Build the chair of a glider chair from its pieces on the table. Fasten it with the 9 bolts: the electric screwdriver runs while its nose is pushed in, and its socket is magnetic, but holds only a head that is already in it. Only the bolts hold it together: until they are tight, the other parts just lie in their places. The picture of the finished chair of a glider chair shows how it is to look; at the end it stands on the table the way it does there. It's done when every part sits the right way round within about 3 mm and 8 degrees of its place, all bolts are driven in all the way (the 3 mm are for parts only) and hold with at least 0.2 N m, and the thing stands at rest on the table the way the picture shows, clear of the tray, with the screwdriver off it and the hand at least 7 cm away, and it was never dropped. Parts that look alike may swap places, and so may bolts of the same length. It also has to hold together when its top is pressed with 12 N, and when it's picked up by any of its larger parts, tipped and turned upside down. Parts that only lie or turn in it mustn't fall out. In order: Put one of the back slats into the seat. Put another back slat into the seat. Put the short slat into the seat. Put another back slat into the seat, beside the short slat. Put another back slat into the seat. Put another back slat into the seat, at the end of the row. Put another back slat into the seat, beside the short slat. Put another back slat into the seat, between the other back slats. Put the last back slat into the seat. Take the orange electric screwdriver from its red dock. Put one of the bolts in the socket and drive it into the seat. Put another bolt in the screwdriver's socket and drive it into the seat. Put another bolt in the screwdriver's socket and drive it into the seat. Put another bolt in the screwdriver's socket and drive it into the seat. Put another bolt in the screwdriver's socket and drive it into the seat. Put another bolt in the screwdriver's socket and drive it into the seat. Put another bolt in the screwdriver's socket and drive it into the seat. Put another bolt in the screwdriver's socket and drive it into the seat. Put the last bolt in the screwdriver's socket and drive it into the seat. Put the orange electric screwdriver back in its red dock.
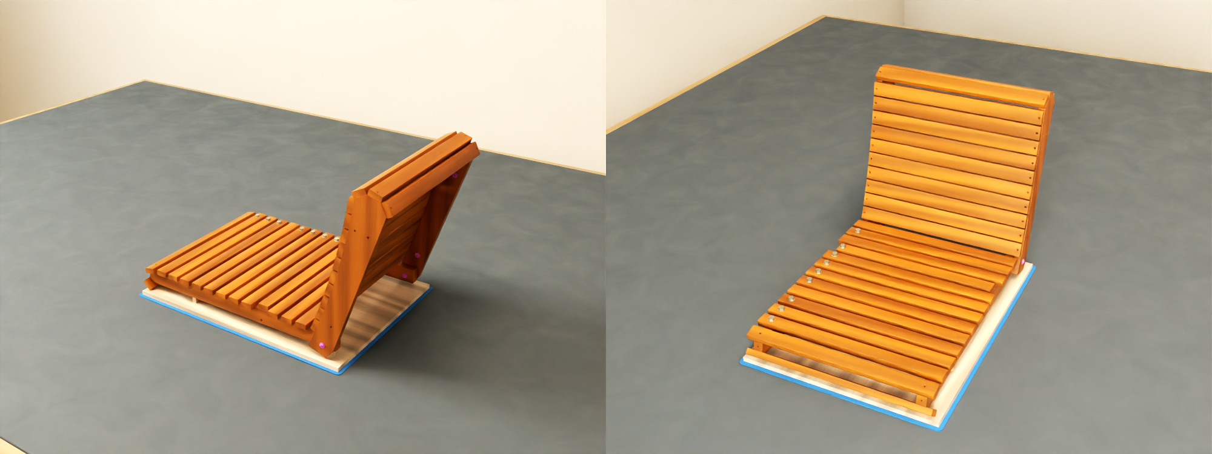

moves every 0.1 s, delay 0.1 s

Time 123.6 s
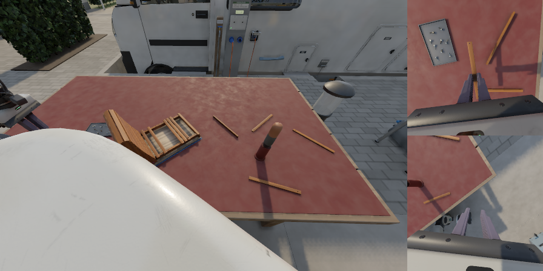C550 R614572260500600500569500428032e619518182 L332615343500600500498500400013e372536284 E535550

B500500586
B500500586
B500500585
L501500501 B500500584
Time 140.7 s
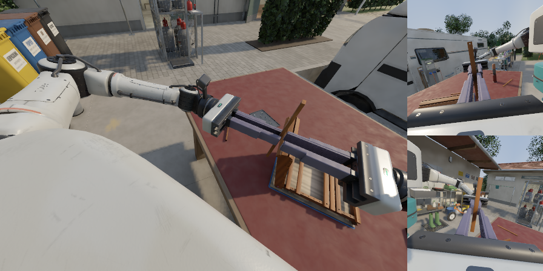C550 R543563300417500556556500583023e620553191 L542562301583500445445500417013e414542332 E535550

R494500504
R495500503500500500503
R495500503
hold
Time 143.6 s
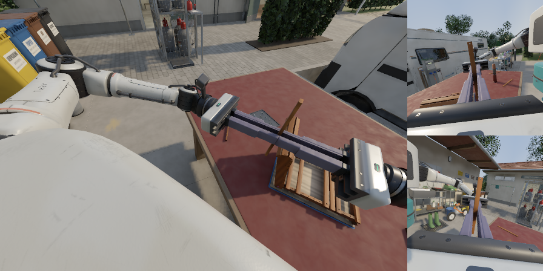C550 R542563301417500556556500583012e620554192 L541562301583500445445499417013e413542331 E535550

R497500501500500500497
R497500501500500500505
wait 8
L502500497500500500508
hold
L502500497500500500514
L502500497500501500504
hold
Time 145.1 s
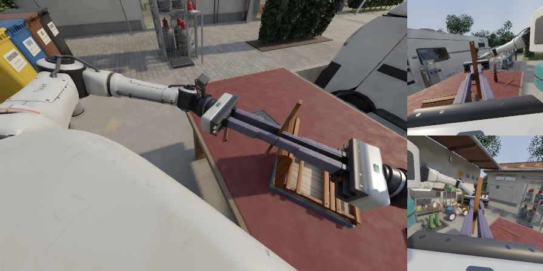C550 R541563301417500555555500583012e620554192 L542562302584500446446499416026e413543331 E535550

L502500494
hold
hold
hold
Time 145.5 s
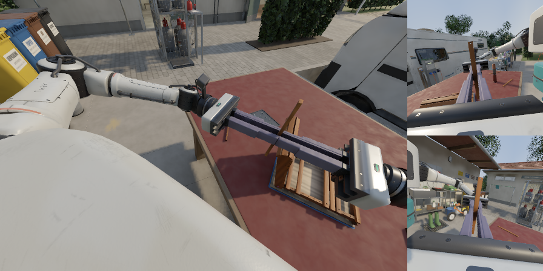C550 R541563301417500556556500583012e620554192 L542562302583500445445499417016e413543331 E535550

hold
L502499496500500500508
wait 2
R497500502
hold
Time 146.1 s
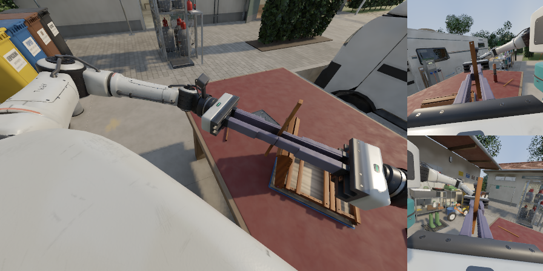C550 R541563301417500555555500583012e620554192 L542562302584500445445499416023e413543331 E535550

hold
L500499494500501500506
L498500496
L493500498
L489500505
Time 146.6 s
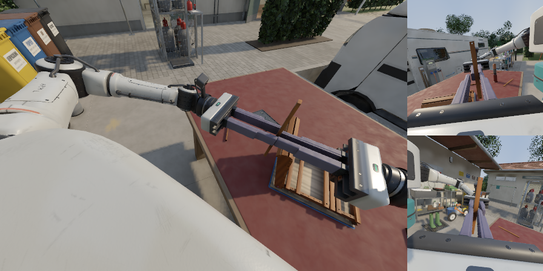C550 R541563301417500555555500583012e620554193 L541562302584500445445499416029e412542331 E535550

L485499509
L484500511
L487501509
L491500506
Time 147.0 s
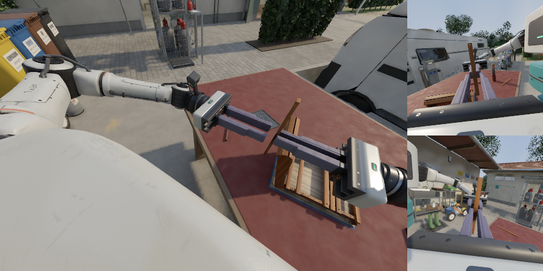C550 R541563302417500556556500583012e620554193 L535562305583500445445499417029e407541328 E535550

L495500504
hold
hold
hold
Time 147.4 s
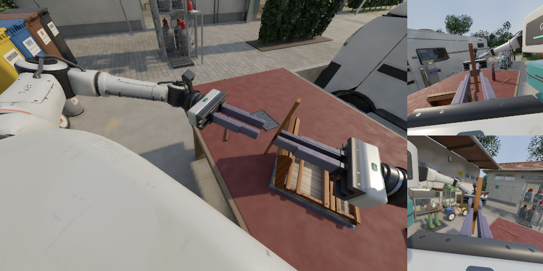C550 R541563302417500556556500583012e620554193 L533562307583500445445499417029e406541328 E535550

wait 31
R501500497500500499500 L498500501500500502500
R504502493501500496500 L496501503499500505500
R509505485503499489500 L491502506497499510500
R515509476504498482500 L484504510494499517500e488482494
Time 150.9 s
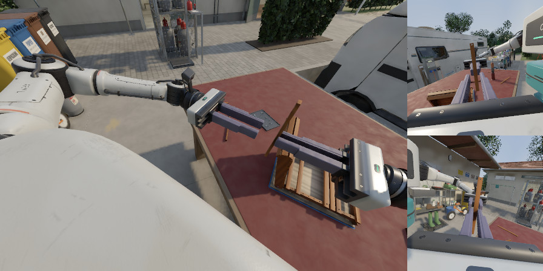C550 R541563300417502556556498583012e620553191 L532562307583503445445497417029e405540327 E535550

R522512469505497476500 L478506514493498524505
R529515466506496472500 L474507516492496528500
R536518468505493470500 L472507517491494530500
R542519474505491470500 L471506517492492531497
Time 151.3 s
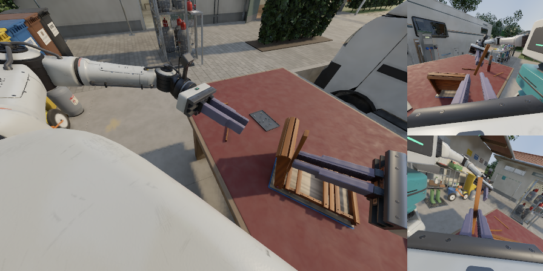C550 R551569288420525554548474583012e620543178 L523565313581524447453471416034e399534324 E535550

R545523481505490470500 L470507518492490531500
R545526488504488470500 L470508518493488530500
R545528496503486470500e504492513 L469508519494486530507
R545529504502485471500 L469507520495485529500
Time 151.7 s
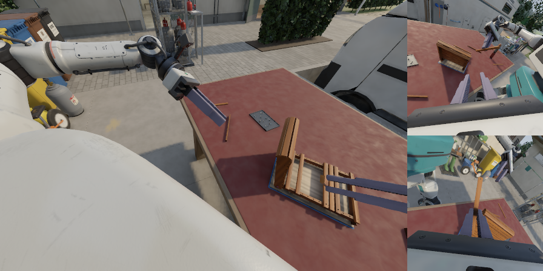C550 R570578279430555546519451585012e619539173 L510568321571553453485447417031e394530319 E535550

R542532511501484472500 L470506519495484528500
R538534518500483472500 L470505519496482527500
R532535525499481473500e504496548 L470504519498481527500
R526536529498480474500 L468504519500480526500e504488501
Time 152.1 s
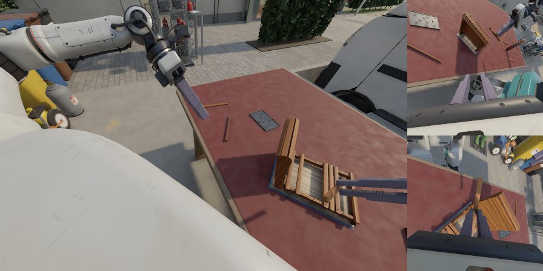C550 R590593285451582531471451583012e622537191 L495571330552579466534445424032e394526318 E535550

R520536531496480475500 L468504518501479525500
R514535533495479476500 L468503517502477524500
R509533535494478477500 L468504518504476523500
R505533534493478479500 L468504520506476521500
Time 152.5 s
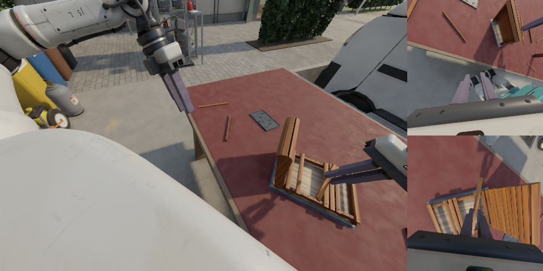C550 R598608298476596514433474570012e618536217 L481572338528594482574466442032e395522319 E535550

R502530529493481482500 L469503519506478519500
R499525521495485487500 L472501517506480517500
R499518513497490492500 L479500514506484513500e504491501
R499511507498496496500 L487500509505489508500
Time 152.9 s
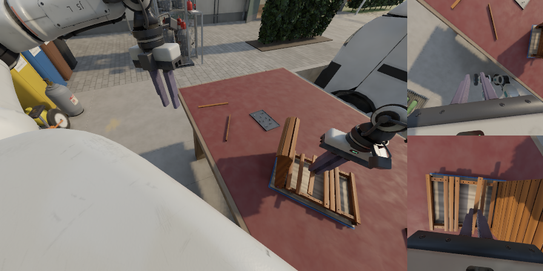C550 R599619308496600501415496553012e611538233 L469573345508600495593491465032e396520319 E535550

R498505503 L493500504503494505500
R498502501500499500500 L497500502
hold
hold
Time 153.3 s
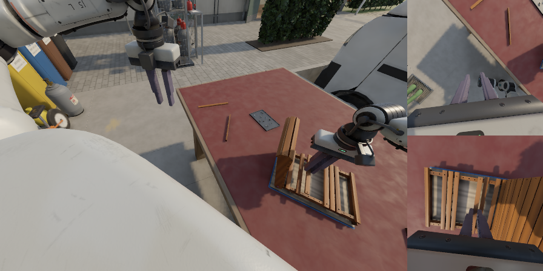C550 R599622310499600499413500549012e608539237 L465573348500600500597500475031e397518319 E535550

hold
R500500500
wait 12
R500501500
R500502501
R499504501
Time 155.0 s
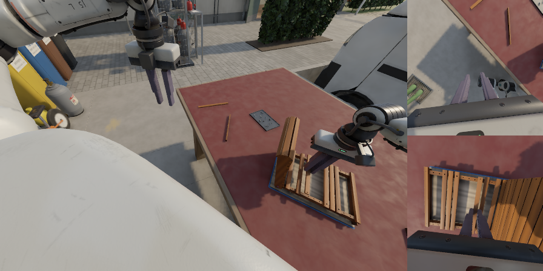C550 R598622310499600500413499549012e608539237 L465573348500600500597500475031e397518319 E535550

R499506501
R500506500500501499500
R500506500
R499505500500500500500
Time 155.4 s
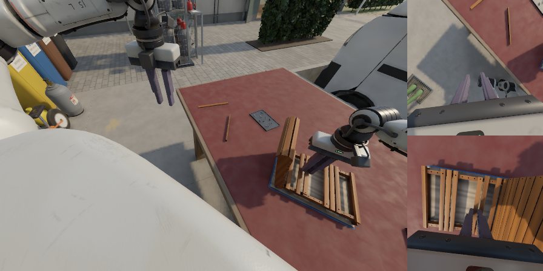C550 R598625310500600499413500549012e608540237 L465573348500600500597500475031e397518319 E535550

R500504500
hold
hold
hold
hold
hold
hold
hold
R500500500
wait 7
R500500500500500500515
R500500500500500500505
hold
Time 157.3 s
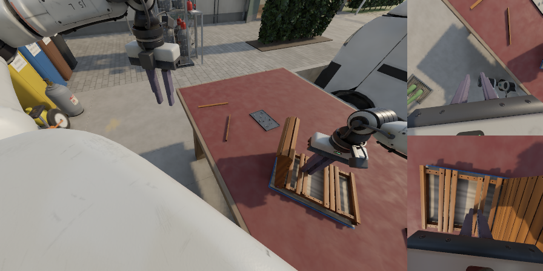C550 R598625310500600499413500549012e607541237 L465573348500600500597500475031e397518319 E535550

hold
hold
R500500500
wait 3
R500498501
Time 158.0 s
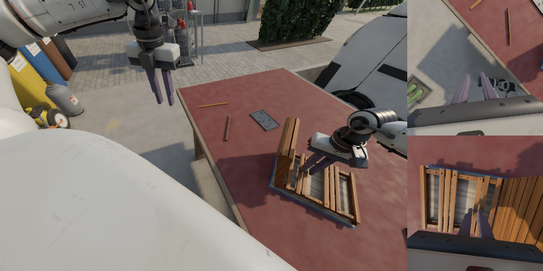C550 R598625310500600499413500549017e607540237 L465573348500600500597500475031e397518319 E535550

R501495502500500500509
R502490505
R503487507500500500515
R503488507
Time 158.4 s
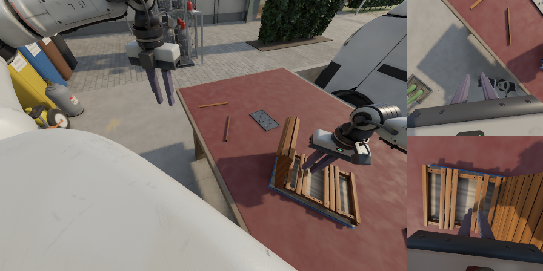C550 R599622312499600499413500549025e607540238 L465573348500600500597500475031e397518319 E535550

R503492505
hold
hold
hold
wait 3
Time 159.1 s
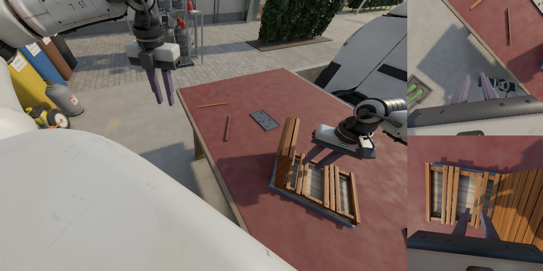C550 R600620313500600500413500549032e606538239 L465573348500600500597500475031e397518319 E535550

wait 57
L500500500500500500503
R500498500 L500503501500499499500
R500496500 L501507502500499497492
R500492500 L503514505500498495500
R500489500e501491499 L505520508500497492480
